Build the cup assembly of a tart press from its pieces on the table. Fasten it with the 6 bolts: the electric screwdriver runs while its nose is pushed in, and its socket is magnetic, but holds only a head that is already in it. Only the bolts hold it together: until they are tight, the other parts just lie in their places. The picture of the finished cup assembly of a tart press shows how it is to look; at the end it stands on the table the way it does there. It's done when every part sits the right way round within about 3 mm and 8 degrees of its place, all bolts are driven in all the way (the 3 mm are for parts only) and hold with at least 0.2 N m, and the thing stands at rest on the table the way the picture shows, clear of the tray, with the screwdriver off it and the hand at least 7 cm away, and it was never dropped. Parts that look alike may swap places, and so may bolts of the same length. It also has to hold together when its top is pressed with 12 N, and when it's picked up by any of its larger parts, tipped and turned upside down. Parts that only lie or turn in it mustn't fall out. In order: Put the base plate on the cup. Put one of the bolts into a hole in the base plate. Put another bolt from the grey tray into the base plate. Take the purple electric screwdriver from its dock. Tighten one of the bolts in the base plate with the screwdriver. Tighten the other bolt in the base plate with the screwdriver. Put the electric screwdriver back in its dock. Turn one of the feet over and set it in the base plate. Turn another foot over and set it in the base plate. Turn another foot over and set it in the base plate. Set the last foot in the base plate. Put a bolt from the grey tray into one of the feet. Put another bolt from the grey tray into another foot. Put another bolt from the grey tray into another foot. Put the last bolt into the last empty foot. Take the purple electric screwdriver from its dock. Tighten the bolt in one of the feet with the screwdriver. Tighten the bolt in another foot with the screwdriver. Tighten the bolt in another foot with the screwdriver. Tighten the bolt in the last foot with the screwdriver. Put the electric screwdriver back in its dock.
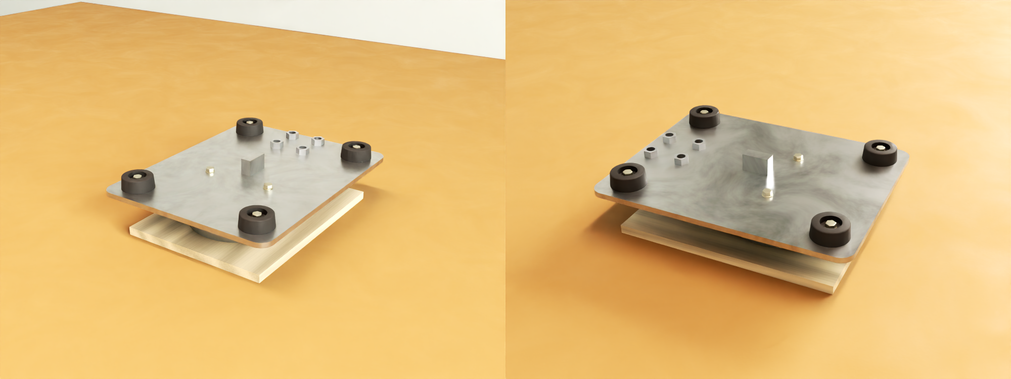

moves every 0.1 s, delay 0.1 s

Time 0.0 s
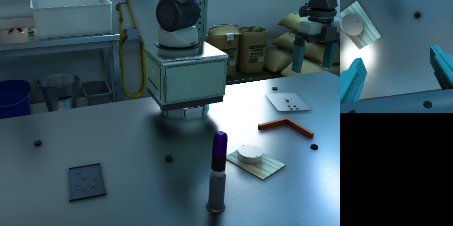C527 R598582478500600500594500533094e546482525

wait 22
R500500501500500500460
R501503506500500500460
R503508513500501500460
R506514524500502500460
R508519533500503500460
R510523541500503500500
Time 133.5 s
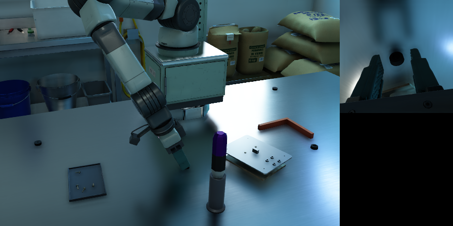C527 R508647460539591512471500596042e446535494

hold
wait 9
R501504500
R502508500500499500500
R502510500
R501509500
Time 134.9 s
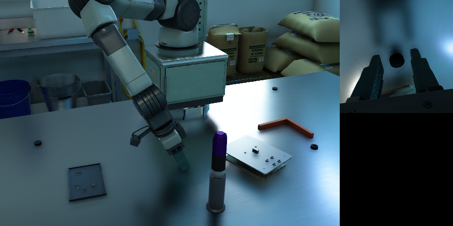C527 R509649460539591513470500595042e447537493

R500506500
hold
hold
hold
Re503497498
hold
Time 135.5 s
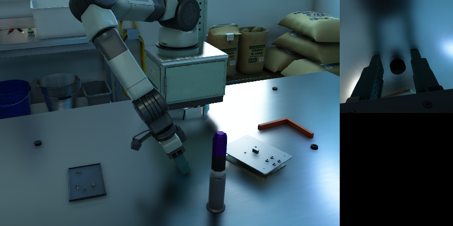C527 R509651460539591512470500595042e448538493

hold
R500501500
hold
R500502500
R500502500500500500460
R500502500500500500460
R500501500
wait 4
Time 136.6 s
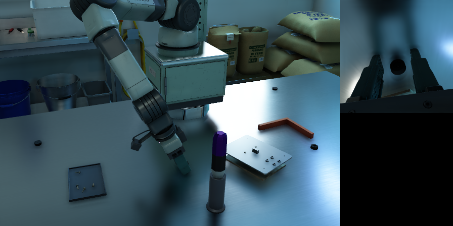C527 R509651460539591512470500595040e448537492

hold
hold
hold
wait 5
Re510492494
hold
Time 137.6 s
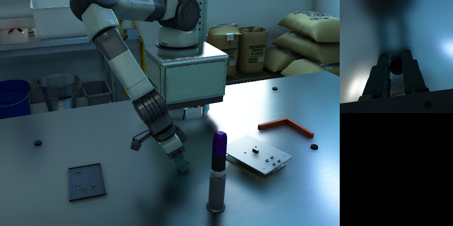C527 R509651460539591512470500595022e449536492

hold
hold
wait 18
R500498501
R501494501
R503490500499500502500
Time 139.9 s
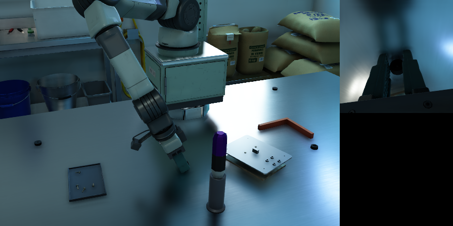C527 R509650460539591512470500595022e450534491

R506489500499500504500
R513485500497499510500
R521481501495499516500
R527477501493498521500e589442484
R530476501492498523500
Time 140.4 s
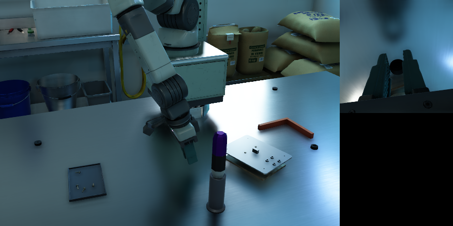C527 R517642460519598507468500595022e475515485

R533478500492498523500
R534482500492499523500
R536485501492499523500
R538487501491499524500
R543488502490498526500
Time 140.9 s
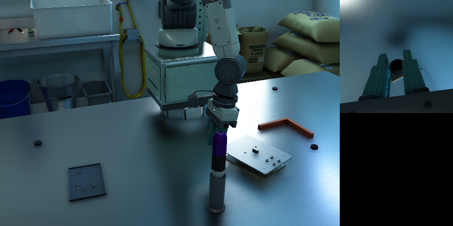C527 R534633460478597493466499594022e525501489

R548491502489498528500e580518520
R548494502489498528500
R548497502489498528500
R548498502489498527500
R549500503488498527500
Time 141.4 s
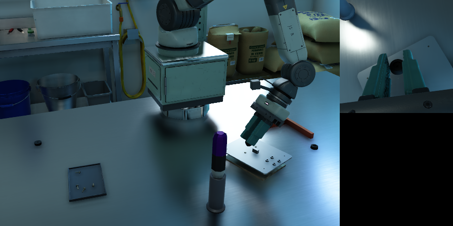C527 R558630461436573475463500593022e562516499

R547502503488499527500
R542506502489499525500
R535509502491499522500
R526510502494498517500
R516509502496499511500
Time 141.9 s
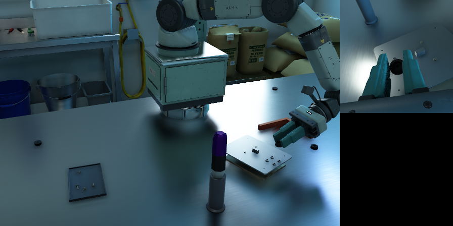C527 R579632462414537464462500592022e584548510

R507506500
hold
hold
hold
hold
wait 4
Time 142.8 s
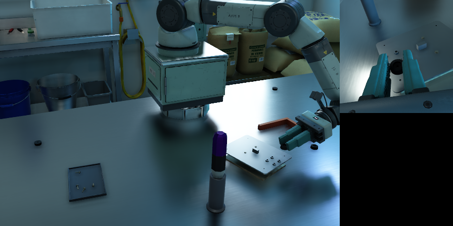C527 R581633462413533464461500592022e585553511

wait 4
R500502500
R502509500
R503515500
R503516501
R501512500
R500507500
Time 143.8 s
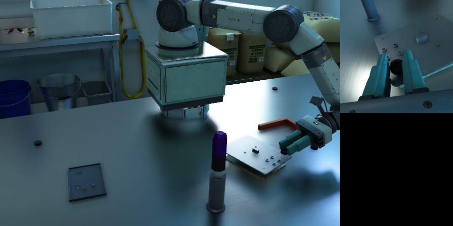C527 R582639462413533464462500592022e585560511

hold
hold
hold
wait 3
R501501500
hold
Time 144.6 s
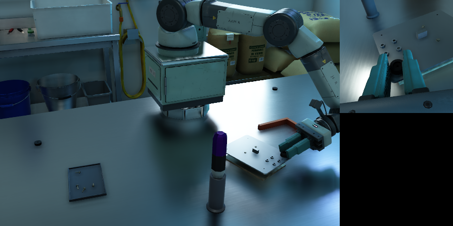C527 R582640462413533464461500592022e585561511

R500501500500500501515
R500501500500500501512
hold
hold
R500499500
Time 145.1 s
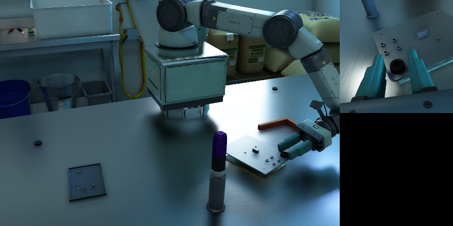C527 R582640462413532464462500592034e585562511

hold
hold
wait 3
Re504498507
Re504498507
hold
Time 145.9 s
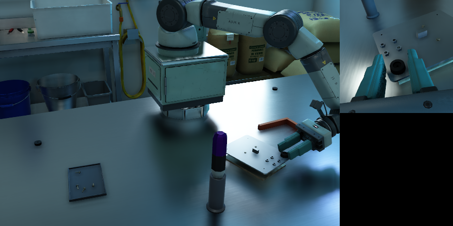C527 R582640462413532464461500592034e586561512

hold
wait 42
R500497500
R500493500
R501491503
R502491507500501499504
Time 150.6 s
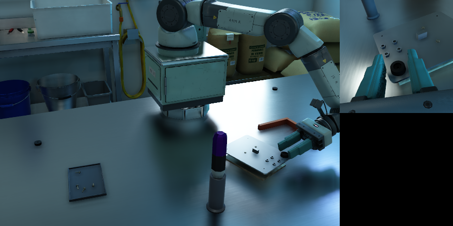C527 R582638462413532464462500592034e586559513

R506493517500504499500
R510495528500508499500
R514499542500511500500
R516500549501513500500
R518500555501514499500
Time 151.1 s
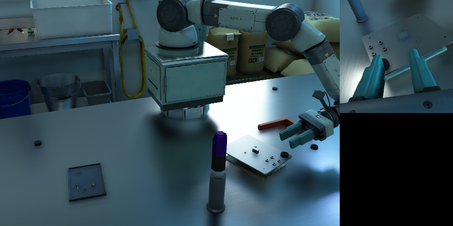C527 R587636476409533474473500596038e589559517

R517500555500514499500
R517500555500514499500
R516501556500514499500
R516500556500514499500
R516501556500514499500
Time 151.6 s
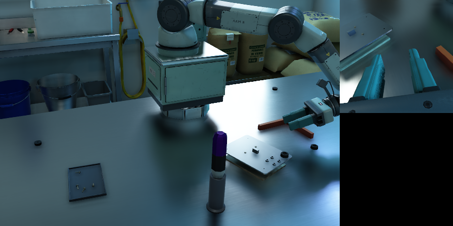C527 R596636504407535496496500600038e592562525

R516501555500514499500
R516501557500514499500
R515501557500514499500
R515500557500514498500
R515501558500515498500
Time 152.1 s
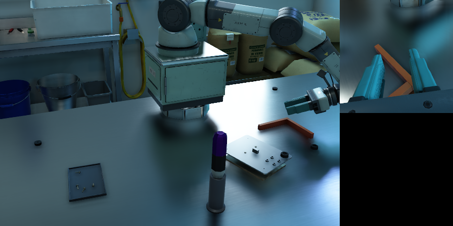C527 R604636533409537518520500598038e595564533

R514501556500515499500
R513501557500515499500
R512500557500514499500
R511500557500514499500
R511501557500514499500
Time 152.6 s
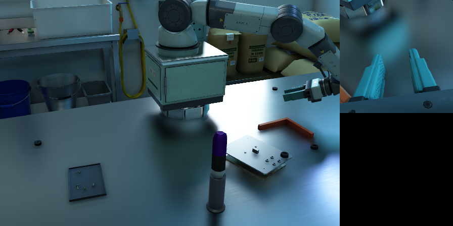C527 R611636562417539540543500590038e597563539

R510501556499514498500
R510501556499514498500
R510503557499515499500
R510507556500515499500
R509512552500514499500
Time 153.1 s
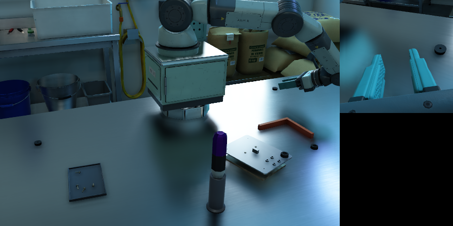C527 R617637591429540558564501577038e598560546

R509515546499513499500
R507515534499510499500
R504512522500507498500
R502508512500504499500
hold
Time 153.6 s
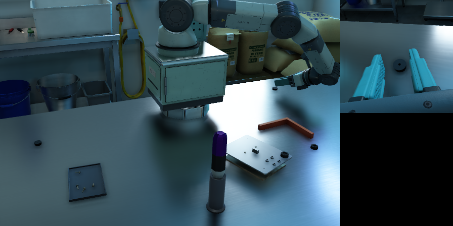C527 R620643610441542569576500565038e598563551

hold
hold
hold
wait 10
R499502501
R494506503
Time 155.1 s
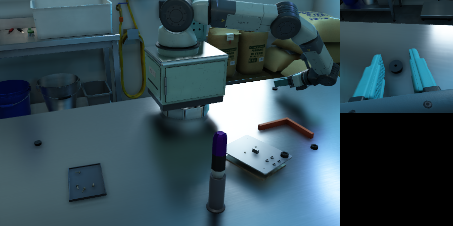C527 R620644610442542570577500564038e598564551

R490511505
R492513504
R496512502
R499507500
hold
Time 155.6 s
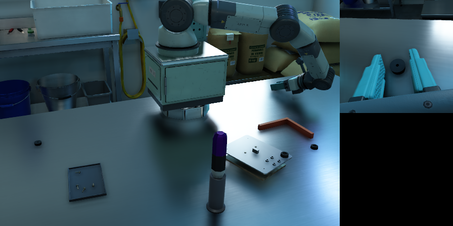C527 R618649612442542570577500564038e598567551

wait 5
R500501501
hold
R500502501
R500501500500500500462
hold
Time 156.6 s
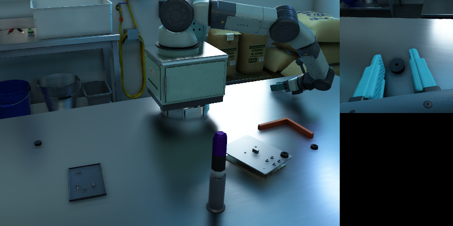C527 R618650612442542570577500564038e598567552

hold
hold
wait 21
R500502500
hold
hold
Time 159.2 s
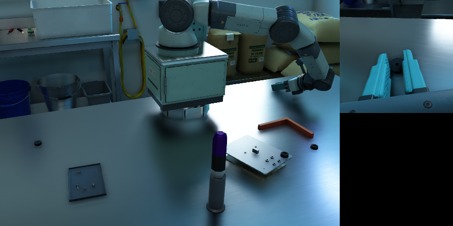C527 R618650612441541570577500564022e598567552

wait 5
R500499500
R500495500
R499491499
R498487498499501499500
R496480493498502498500
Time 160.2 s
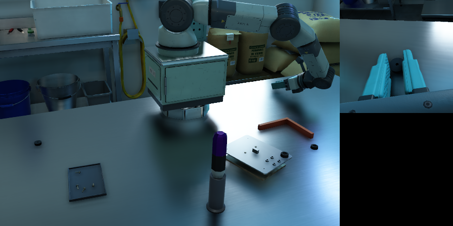C527 R617647611442542570577500564022e598563550

R492473487496503496500
R485477475491505493500
R477487464486508490500
R472495456483510488500
R470499452481511488500
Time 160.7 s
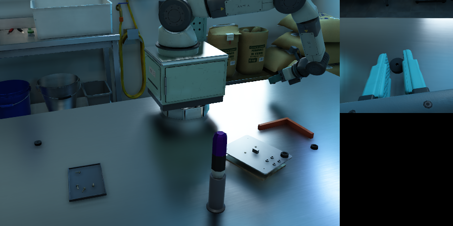C527 R608638598458562566584500554022e593534539

R469502451480511488500
R469504450479511489500
R471504450479511490500
R472503447478511491500
R475502447478511492500
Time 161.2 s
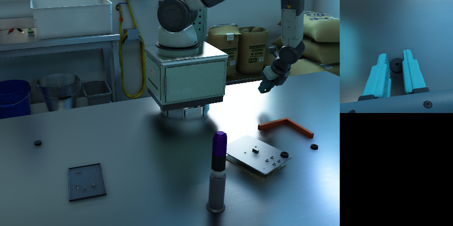C527 R593640572483588544593500536022e581510532

R477502445477511493500
R482502441476511494500
R488502440476511494500
R497501439476512495500
R504501439476512496500
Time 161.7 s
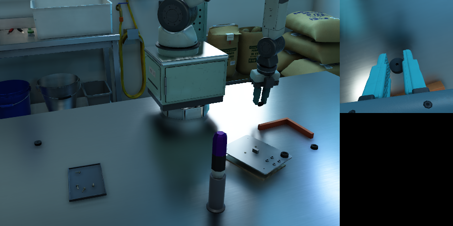C527 R584640542499600506599500516022e575501537

R512502440476511497500
R517504440476511498500
R518510447479510499500
R516517455484507499500
R512520469489504500500
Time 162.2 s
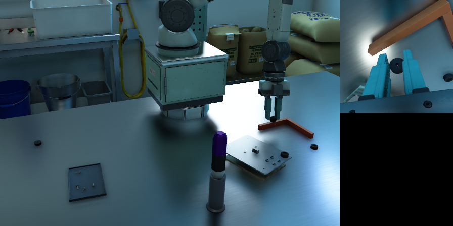C527 R590644514500595470600500498022e585510554

R507518484495502500500
R504512495
hold
hold
hold
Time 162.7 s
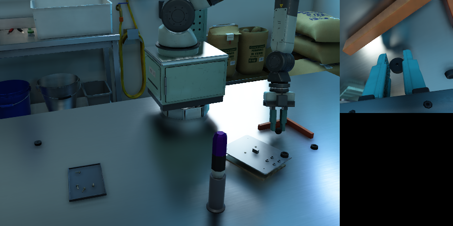C527 R592649509499594466600500497022e589516554

hold
R500501500
R500505500
R501507500
R501505500
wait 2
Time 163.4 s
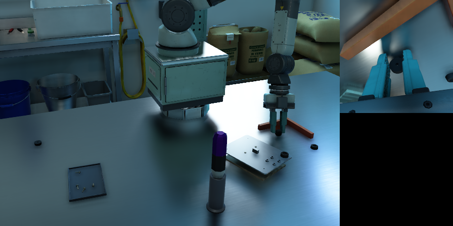C527 R592651509499594466600500496022e590518553

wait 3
R500501500
hold
R500501500
R500502500500500500520
R500501500
hold
hold
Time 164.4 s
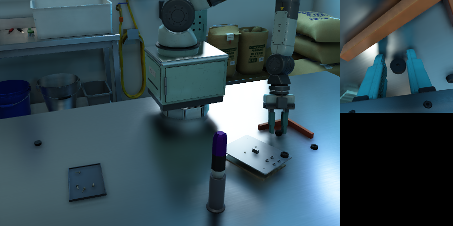C527 R592651509499594466600500496042e590518553

hold
hold
hold
hold
hold
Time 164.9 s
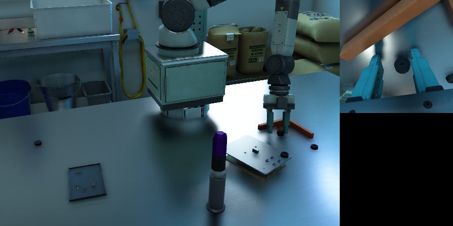C527 R592651509499594466600500497042e590518553

hold
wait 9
R500498500
R500495500
R501494500501496500500
R501496500502491500500
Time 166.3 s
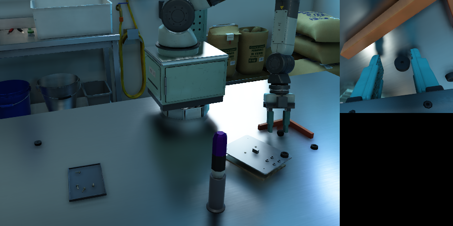C527 R592650509500594467600500499042e589516553

R501497500503483500500
R501496501505475501500
R502495501507468502500
R502494501508464503500
R502494502508462504500
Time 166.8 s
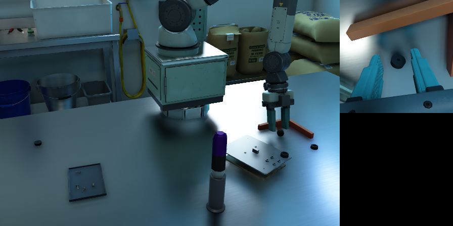C527 R593648510510597478590500543042e582510536

R501493502507461505500
R500493501506462506500
R499494501506461507500
R498494500505462507500
R499492499503461507500
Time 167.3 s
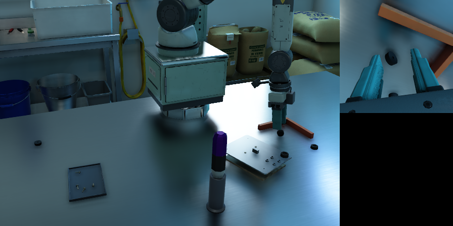C527 R593644510508600496541500591042e572506521

R499490499501461505500
R500488499500461502500
R501486497501461498500
R502484496502462494500
R502485494503462492500
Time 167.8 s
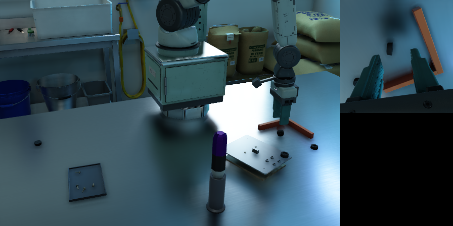C527 R593638509508600503472500596042e562502511

R503491492504463491500
R503500490506462491500
R502509492508462492500
R502515495508462493500
R501519496509462494500
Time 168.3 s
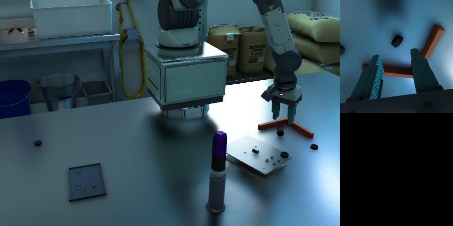C527 R594638505514597521418499558042e540515486

R500519497509463495500
R499519498509466497500
R499515500507473498500
R498511500505480499500
R499506500503488499500
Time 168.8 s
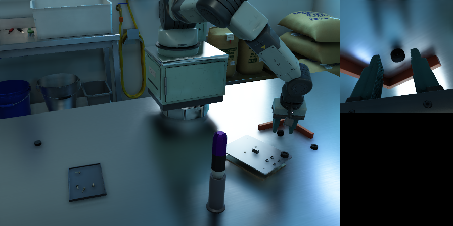C527 R594647504503592540400500508042e532538473

hold
R500501500
hold
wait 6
R500501500
R500504501500503501500
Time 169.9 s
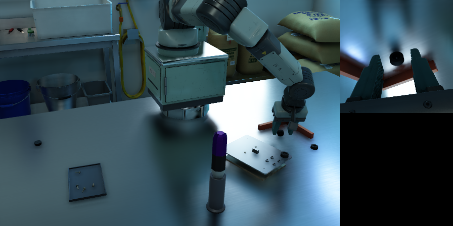C527 R594648504502591541400500503042e532540473

R500507501500505501500
R500509501500504500500
R500509500
R500506500
hold
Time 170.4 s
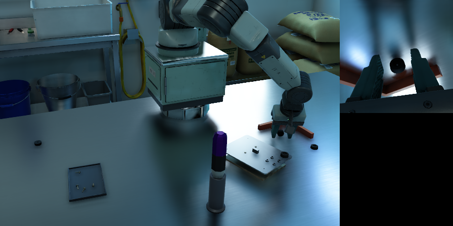C527 R594651505503591541400500509042e532542473

hold
hold
Re504495502
hold
hold
R499501500
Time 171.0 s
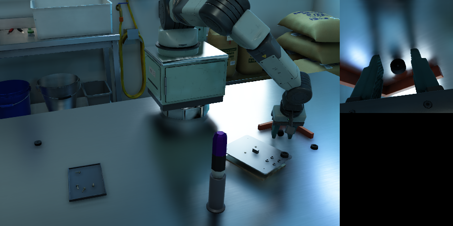C527 R594651505503591540400500508042e534541473

R500502500
R500502500
R500502500500500500460
R500502500500500500460
R500501500500500500460
R500501500500500500464
hold
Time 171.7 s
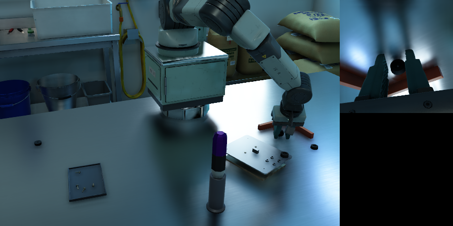C527 R594651505503591540400500508022e534541473

hold
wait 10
Re505495503
hold
hold
hold
